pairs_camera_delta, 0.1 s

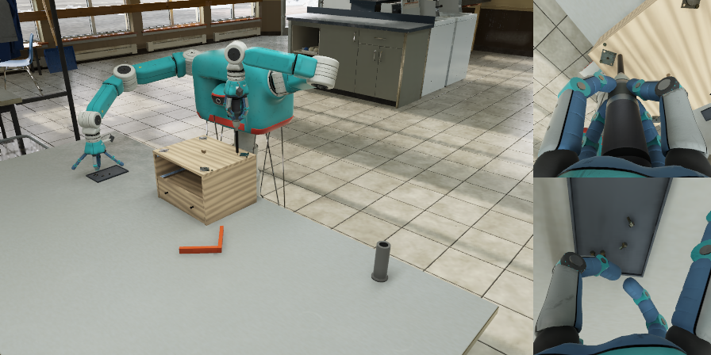R -701 -37 1911, 0 90 43, 19 42 -89, 8, tips 0 -11 111, 96 0 108, 0 11 111, -96 0 109. L -104 -212 1575, -3 91 42, -57 33 -75, 22, tips 0 15 122, 17 0 122, 0 -20 122, -19 0 122. Base. Camera 1588, 0 -90 -43

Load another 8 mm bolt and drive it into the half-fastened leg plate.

R: position x=+0 y=+0 z=+0 grip=+1 thumb thumb_x=+0 thumb_y=+0 thumb_z=+0 index index_x=+0 index_y=+0 index_z=+0 middle middle_x=+0 middle_y=+0 middle_z=+0 ring ring_x=+0 ring_y=+0 ring_z=+0 | L: position x=+7 y=-1 z=+1 grip=-15 thumb thumb_x=-1 thumb_y=-24 thumb_z=-16 index index_x=-34 index_y=+7 index_z=-26 middle middle_x=-5 middle_y=+30 middle_z=-20 ring ring_x=+37 ring_y=+6 ring_z=-30 | base forward=+0 left=+0 turn_left=+0.0
